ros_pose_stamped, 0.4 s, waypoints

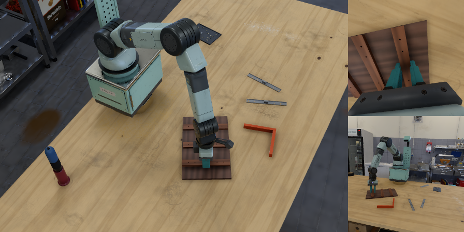R 459 -157 32, 0 0 -100, 48 -88 0, 25. Camera 917 -1001 1465, -37 53 -77, 86 51 -6
pose: {position: {x: 0.4595, y: -0.1572, z: 0.0321}, orientation: {x: 0.968, y: 0.250, z: 0.001, w: 0.001}}
gripper: {position: 0.0247}

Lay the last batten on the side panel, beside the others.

pose: {position: {x: 0.4601, y: -0.1567, z: 0.0228}, orientation: {x: 0.968, y: 0.250, z: 0.001, w: 0.001}}
gripper: {position: 0.0188}
